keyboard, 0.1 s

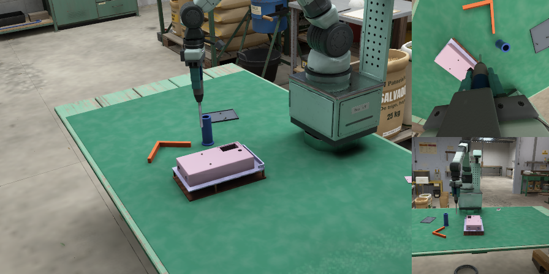R -72 564 1469, -1 100 -1, 17 1 99, 35. Camera 854, -4 46 89, 100 8 0

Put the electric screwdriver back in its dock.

> d1 r3 w13 e7 x10
